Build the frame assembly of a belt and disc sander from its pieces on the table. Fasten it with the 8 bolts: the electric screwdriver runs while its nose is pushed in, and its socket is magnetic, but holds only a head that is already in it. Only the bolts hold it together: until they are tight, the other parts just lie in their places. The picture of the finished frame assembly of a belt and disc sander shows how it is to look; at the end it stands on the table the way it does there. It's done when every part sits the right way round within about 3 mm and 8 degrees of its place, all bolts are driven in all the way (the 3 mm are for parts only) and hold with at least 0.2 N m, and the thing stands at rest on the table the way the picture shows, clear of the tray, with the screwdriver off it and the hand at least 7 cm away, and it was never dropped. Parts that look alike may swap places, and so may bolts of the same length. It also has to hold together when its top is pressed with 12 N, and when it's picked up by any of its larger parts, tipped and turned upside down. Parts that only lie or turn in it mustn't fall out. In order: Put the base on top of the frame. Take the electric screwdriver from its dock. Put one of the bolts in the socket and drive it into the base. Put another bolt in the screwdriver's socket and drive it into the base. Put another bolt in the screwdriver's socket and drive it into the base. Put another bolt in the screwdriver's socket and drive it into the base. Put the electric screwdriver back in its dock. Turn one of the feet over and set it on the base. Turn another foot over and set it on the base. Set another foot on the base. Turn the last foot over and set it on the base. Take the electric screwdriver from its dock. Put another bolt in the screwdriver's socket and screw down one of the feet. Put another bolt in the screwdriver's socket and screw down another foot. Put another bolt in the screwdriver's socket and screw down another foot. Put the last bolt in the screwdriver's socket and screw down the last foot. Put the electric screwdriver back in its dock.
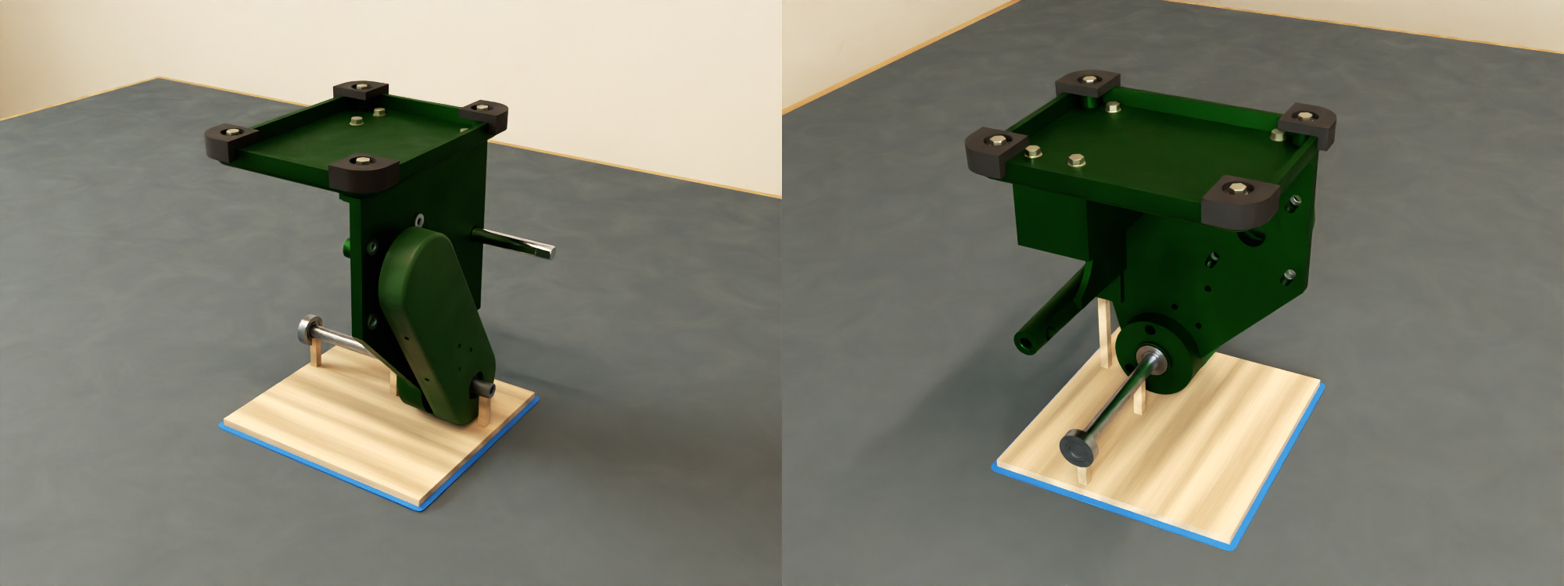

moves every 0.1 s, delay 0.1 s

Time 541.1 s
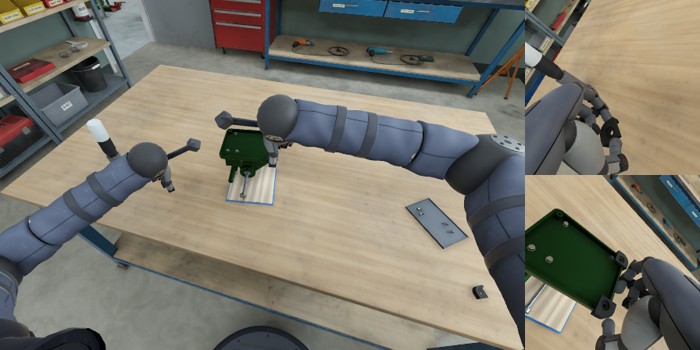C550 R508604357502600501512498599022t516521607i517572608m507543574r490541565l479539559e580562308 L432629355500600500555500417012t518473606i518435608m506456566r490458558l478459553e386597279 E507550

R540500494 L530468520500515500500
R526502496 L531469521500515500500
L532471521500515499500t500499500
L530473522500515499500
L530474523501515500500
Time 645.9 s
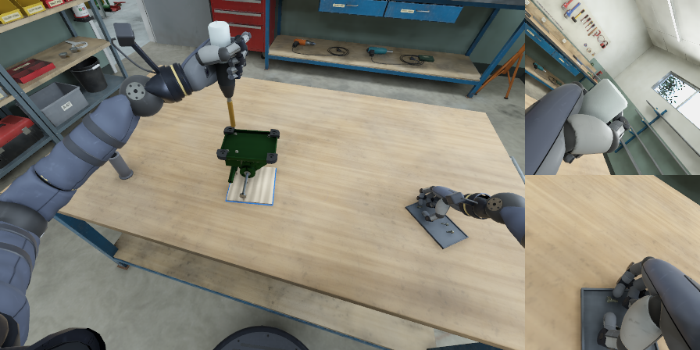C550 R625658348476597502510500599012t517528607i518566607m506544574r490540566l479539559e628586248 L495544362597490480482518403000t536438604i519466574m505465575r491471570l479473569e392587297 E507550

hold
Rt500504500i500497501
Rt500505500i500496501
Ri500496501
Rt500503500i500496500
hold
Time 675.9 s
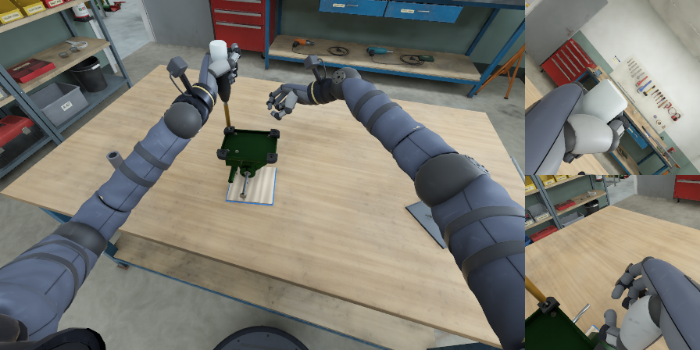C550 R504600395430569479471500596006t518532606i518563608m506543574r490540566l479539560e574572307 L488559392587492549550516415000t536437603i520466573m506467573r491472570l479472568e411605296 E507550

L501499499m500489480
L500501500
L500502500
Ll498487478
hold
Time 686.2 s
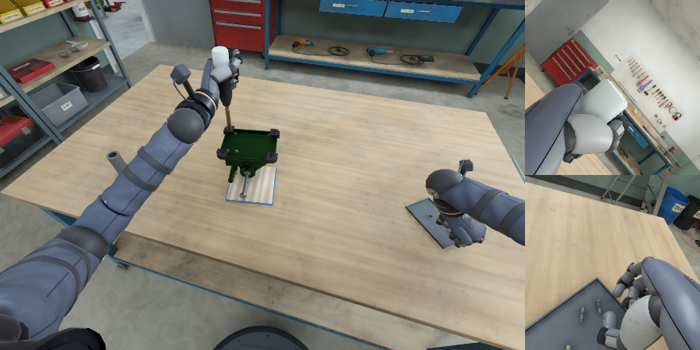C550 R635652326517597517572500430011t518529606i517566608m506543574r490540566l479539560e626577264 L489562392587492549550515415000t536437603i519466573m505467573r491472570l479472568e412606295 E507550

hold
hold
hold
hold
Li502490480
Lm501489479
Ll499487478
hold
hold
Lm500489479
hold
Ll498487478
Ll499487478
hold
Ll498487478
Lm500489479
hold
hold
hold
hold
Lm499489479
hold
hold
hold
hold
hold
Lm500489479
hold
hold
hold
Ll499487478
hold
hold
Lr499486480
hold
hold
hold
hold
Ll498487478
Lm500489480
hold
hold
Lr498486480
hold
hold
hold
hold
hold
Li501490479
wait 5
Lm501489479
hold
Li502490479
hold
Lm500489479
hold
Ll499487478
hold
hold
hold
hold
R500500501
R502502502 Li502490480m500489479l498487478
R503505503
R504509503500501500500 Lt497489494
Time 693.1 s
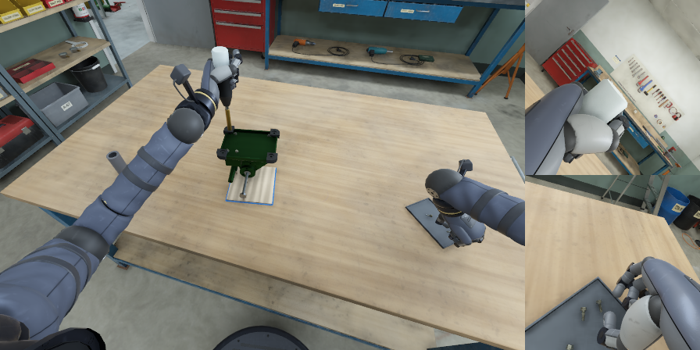C550 R635653327517597517572500430011t518529606i517566608m506543574r490540566l479539560e625577265 L489562392587492549550515415000t536437603i519466573m506467573r491472569l479472568e412606295 E507550

R505511504
R503510503 Lr499486480
R501507501 Lm499489479
R501504500
R500503500
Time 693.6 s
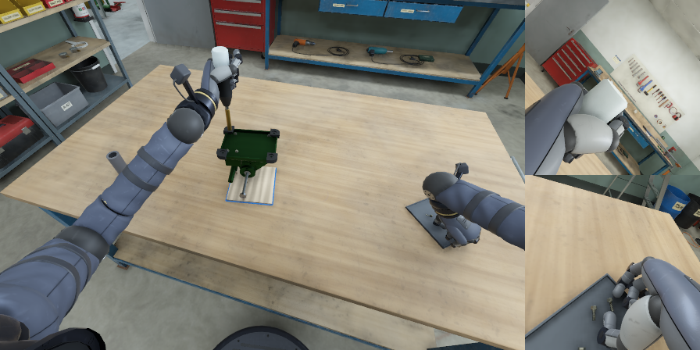C550 R637658328517597517571500430011t518529606i517566608m506543574r490540566l479539560e623580267 L489562392587492549550516415000t536437604i519466573m505467573r492472570l479473568e412606295 E507550

Re500497502
hold
Lt498489492
R500501499t500503500i500498500 Lm500489479
Rt500505500i501495500 Lr498486480
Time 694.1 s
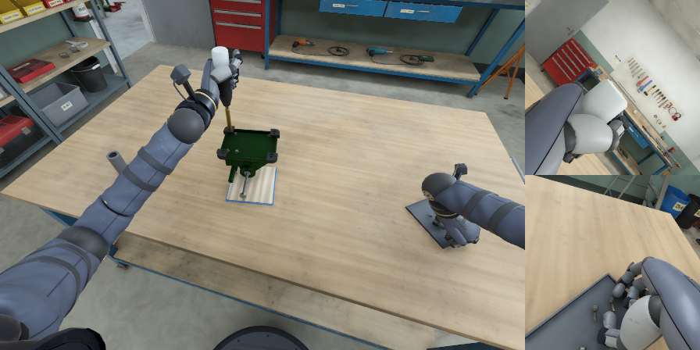C550 R637658328517597517571499430011t518529606i517566608m506543574r490540566l479539560e624579267 L489562392587492549550516415000t536437603i519466573m505467573r492472569l479473568e412607295 E507550

hold
Ri501495500
Ri500495500
Rt500501500i500495500
Rt500501500i500495500 Lt498490494
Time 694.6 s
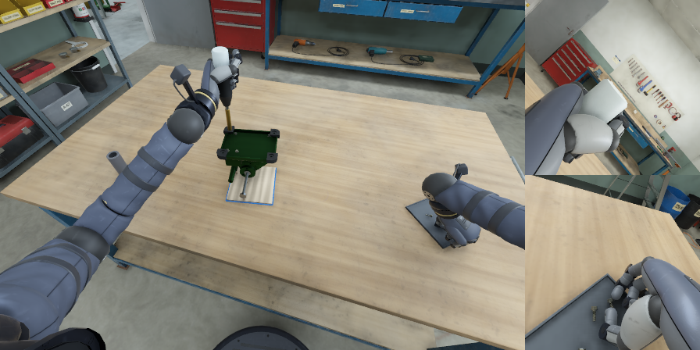C550 R637658328518597517571499430003t518534606i518560608m506543574r490540566l479539560e624579267 L489562392587492549550516415000t536436603i519466573m505467573r491472569l479473568e412607295 E507550

Rt500502500i501495500
Rt500503500i501495500
Ri501495500
Rt500503500i500495500
hold
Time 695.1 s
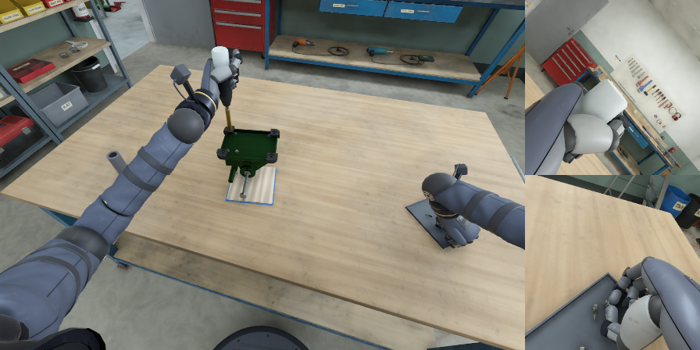C550 R637658328517597517571500430000t518537606i519553608m506543574r490540566l479539560e624579267 L489562392587492549550516415000t536437603i520466573m505467573r491472569l479473568e412607295 E507550

Rt500499500
Rt500500499i500498498r500500499l500500499 Lm500489480l499487478
Rt500502498i501497497m500500498r500500497l500500498
Rt500504498i501496497m501500497l500500497
Ri501496498r500500497
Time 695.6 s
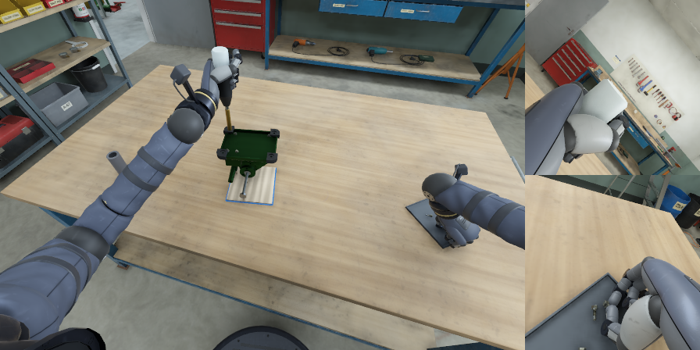C550 R637658328517597517571500430000t518537605i519552607m506543573r490540564l479539558e624579267 L489562392587492549550516415000t536437603i520466573m505467573r491472569l479472568e412606295 E507550

R500499500t500504499m500500497r500500497l500500498
R500497500i501495497m500500497r500500497l501501498
R500492500t501505498i501494497m500500497r500500497l501501498 Lt497489494
R500489500t501506497i501493496m500500497l501501498
R500488500t501507497m500500497r500501498l500500498
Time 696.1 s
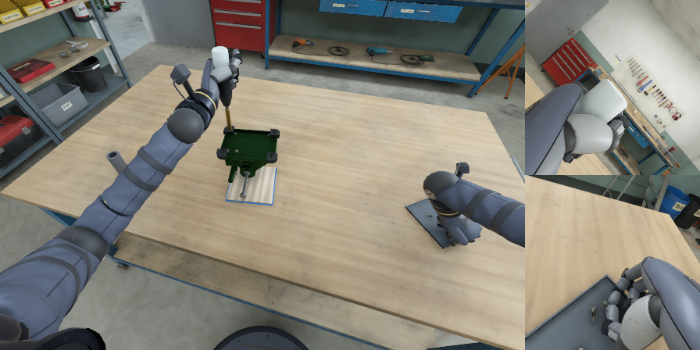C550 R637655328517597517571500430000t518538606i520551608m507543568r490540560l479540555e624578267 L489562392587492549550516415000t536437604i520466573m505467573r491472569l479472568e412606295 E507550

R500488499i501492495m500500497r500501498l500500498 Lt497489493
R500492499m500500497r500501498
Rm500501498r499501498l500501498 Lm501489479
Rm500501498 Ll498487479
Rt501508496r499501498
Rm500501499r500501499l500501499 Lr499486480
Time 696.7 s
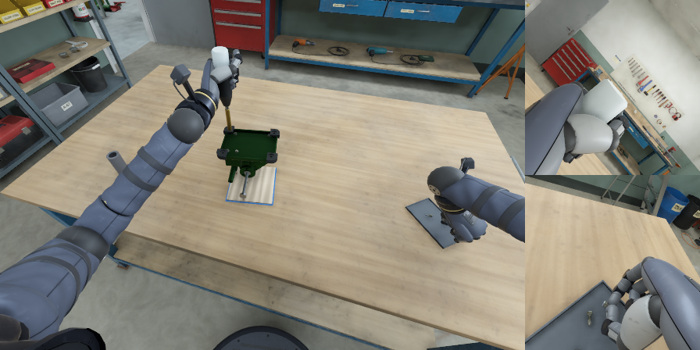C550 R637652328517597517571500430000t518538606i519551608m507544564r490542557l479541552e625576266 L489562392587492549550516415000t536437603i520466573m506467573r491472569l479472568e412606295 E507550

Li502490479
Rt501507496r500501499 Lm500489479
hold
hold
Lt498489493
hold
hold
Lm499489479
Lr498486480
hold
hold
Lt497489492
hold
hold
Ll499487478
Lt498490494m500489480
hold
hold
hold
hold
Ll498487478
hold
Lt497490494
hold
hold
hold
Lm500489479
Li501490480
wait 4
Rt501507497
Li502490480
hold
hold
hold
Ri502492494
hold
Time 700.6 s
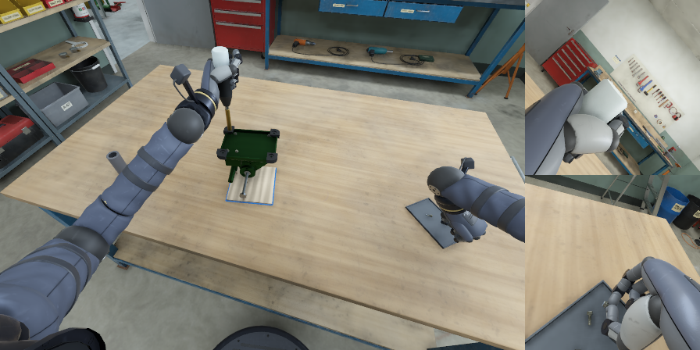C550 R637652328517597517571500430000t518538606i519551608m507545563r490543556l478542551e625577266 L489562392587492549550516415000t536436603i519466573m505467573r491472569l479473568e412606295 E507550

hold
hold
Lm501489480
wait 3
Lt498490494
Lm500489479
hold
R497496500501499501500t501511495i502489492 L500498500
R492489501504495504500t501514492i503486489 L500497500
R487484502507491507500 L500494499r499486481
R483485502508488508500t502514492i503485489 L500489498
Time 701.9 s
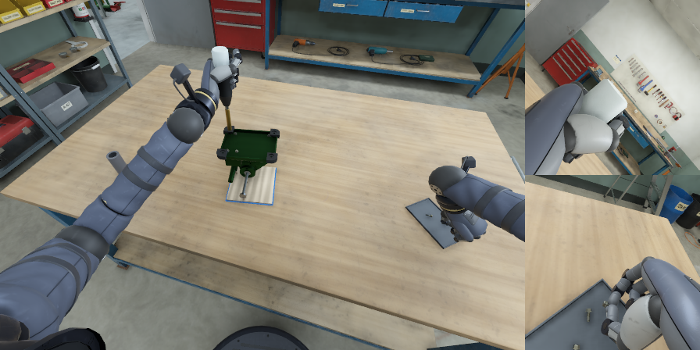C550 R635650328514597520573503432000t518538606i520551608m507545563r490543556l478542551e627575264 L489562392587492549550515415000t536437603i519466573m506467573r491472569l479473568e412606295 E507550

R481487502509487509500 L500483498l499487479
R481488502509487509500 L501480498e493484511
R481489503509486509500 L507478493500503501500m500489480
R481490503509486510500 L520480482500509501500
R481491503509487510500 L529484473499512501500
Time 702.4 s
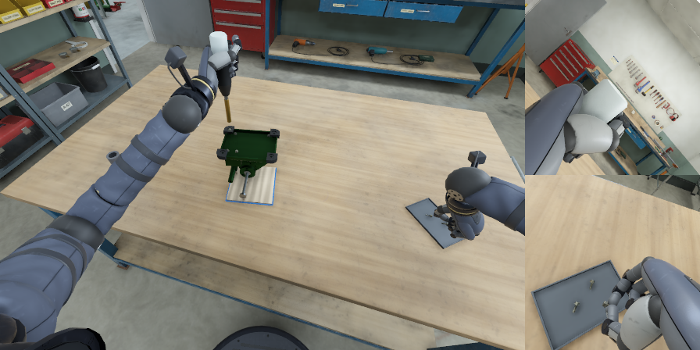C550 R623642331489592538586528457000t518538606i519551608m507545563r490543556l478542551e633569251 L491553390588492546547516413000t536437603i519466573m506467573r492472570l479472568e409600300 E507550

R480491503510487509500 L534487469499514501500r498486480
R480491503510487509500 L535490468500514501500m499489479
R479492504509487510500 L535493467500514501500i502490479e500489508
R479494504509487510500 L536495467500515501500
R480494504509487509500 L536497468500515501500
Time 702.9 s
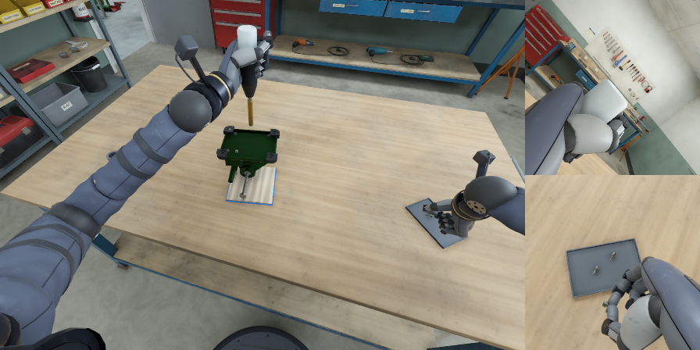C550 R610638334462580547586549486000t518538606i519551608m507545563r490543556l478542551e636565243 L511547371597492522523516404000t536437603i519466573m505467573r491472570l479472568e410595304 E507550

R480493504509487509500 L537498468500514501500
R480493504509487509500 L536499469500514501500e508491511
R479493504509486510500 L535500469500515501500m500489480l498487479
R479493504509486510500 L534501469500515501500
R479493504509487509500 L532500471500513501500
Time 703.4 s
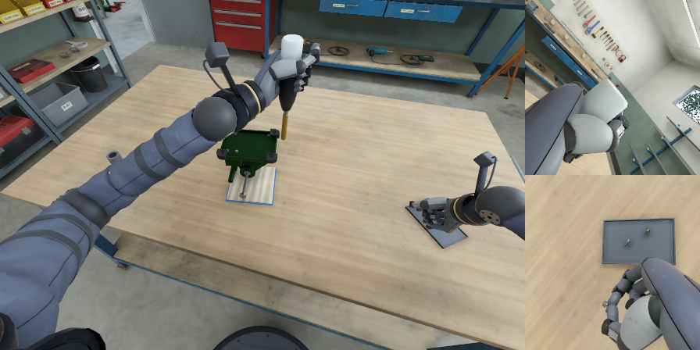C550 R599634336440565547577562513000t518538606i519551608m507545563r490543556l478542551e637563239 L529547355600492497498516401000t536437603i519466573m505467573r491472570l479472568e415593308 E507550

R479494504510487509500 L526500477500510501500
R479494505509487509500 L517500485500507501500
R479495504509487509500 L506500493
R478494505509487509500 L500499498
R477494505509487509500 Li503490480
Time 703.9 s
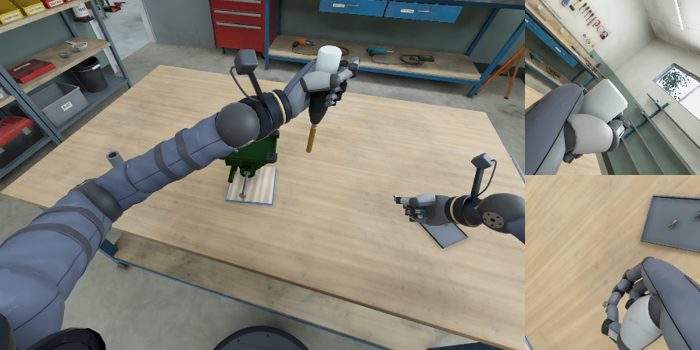C550 R586630338419545538558569542000t518538606i519551608m507545563r490543556l478542551e636564238 L541548344598492481482516403000t536437603i519466573m505467573r491472569l479472568e420591311 E507550

R478494505509486509500e498507508
R478494505510487509500 Lm500489480
R478492506510487510500
R477493505509486510500 Li502490480
R477493505509486509500i504485488
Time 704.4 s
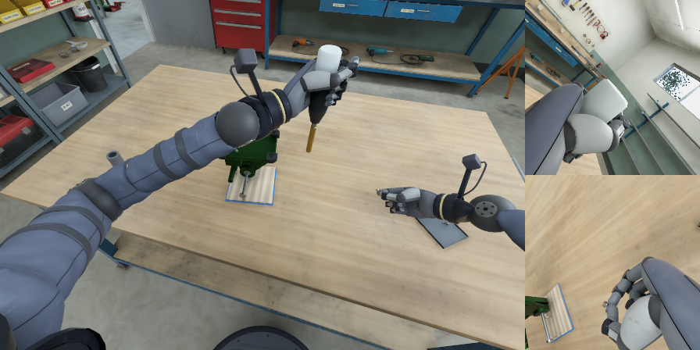C550 R574625341405523522532568566000t518538606i519551608m507545563r490543556l478542551e635570242 L541547344598492481482515403000t537437603i520466573m505467573r491472570l479472568e420591311 E507550

R477493505510487509500
R477493505510487509500
R477492505509487509500 Ll499487478
R477492505509487509500
R477492505509487509500
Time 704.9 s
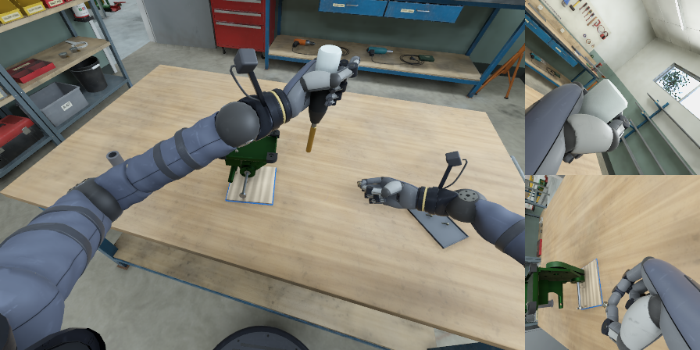C550 R561620343400504499502558582000t518538606i519551608m507545563r490543556l478542551e629584248 L541547344598492481482516403000t536437603i520466573m505467573r491472569l479472568e420591311 E507550

R477491505509487509500
R476491505509487509500
R476491505509487509500e473523523
R476491506509487509500 Lr499486480
R476492505509487509500
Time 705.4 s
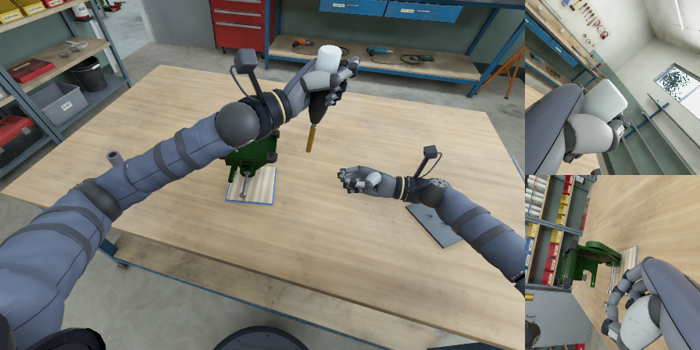C550 R547615345405488471469538587000t518538606i519551608m507545563r490543556l478542551e614599262 L541548344598492481482516403000t536437603i520466573m505467573r491472569l479472568e420592311 E507550

R476490505510487509500
R476490505509487509500e467513528 Lm501489480
R476489504509487509500
R476489504509487509500
R477488504509487509500 Lm500489480l498487479
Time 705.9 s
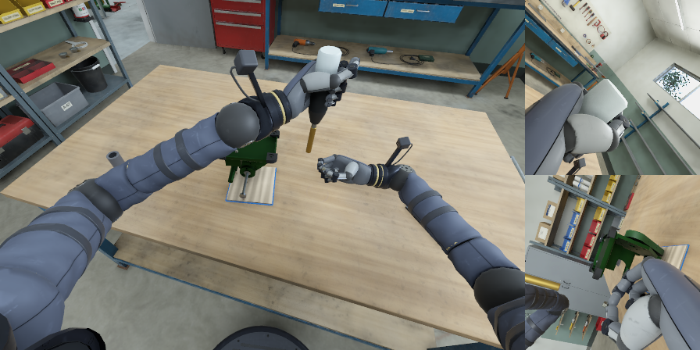C550 R535610347417480448445518581000t518538606i519551608m507545563r490543556l478542551e600604274 L541548344598492481482515403000t537437603i520466573m506467573r492472569l479472568e420591311 E507550

R478487502508488507500
R482484499506492505500
R487484496503495503500
R493486495
R497489496 Li501490480r498486480
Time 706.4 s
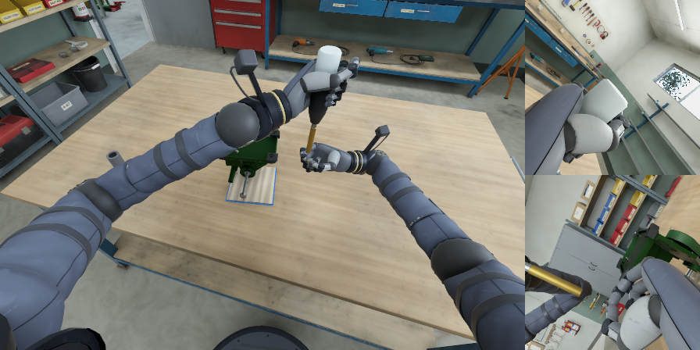C550 R525602346431478431429500570000t518538606i519551608m507545563r490543556l478542551e588602285 L541548344598492481482516403000t537437603i520466573m506467573r492472569l479472568e420591311 E507550

R499495498
hold
Lm500489480
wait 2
Li502490480
hold
Lm499489480
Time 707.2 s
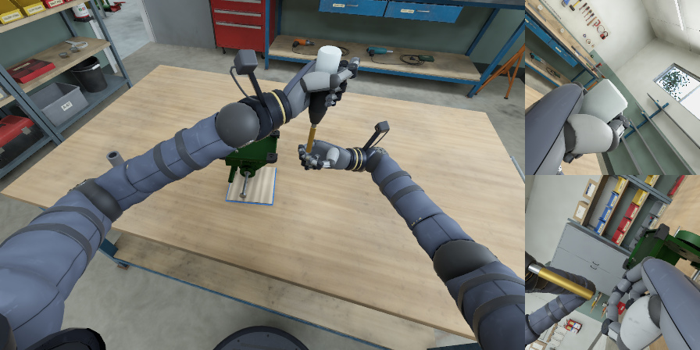C550 R524600346431478431429501571000t518538606i519551608m507545563r490543556l478542551e589603285 L541548344598492481482516403000t536437603i519466573m505467573r491472569l479472568e420591311 E507550

hold
hold
hold
hold
Lm500489480
hold
hold
Ll498487478
hold
hold
hold
hold
Lm500489480
hold
hold
hold
Ll499487478
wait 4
R499497500501500501500
R498493500 Lm501489480
R499492500
R500493500 Li502490480
R500493500
R500494499 Lm500489480
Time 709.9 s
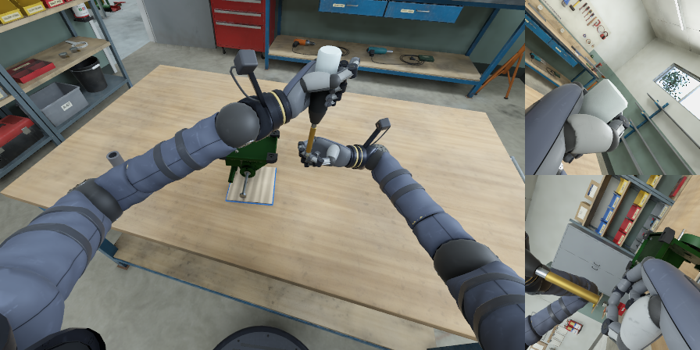C550 R524597346431478431429499571000t518538606i519551608m507545563r490543556l478542551e589602285 L541548344598492481482516403000t536437603i519466573m506467573r491472569l479472568e420591311 E507550

hold
R499498500
hold
hold
R499499498 Lr499487479
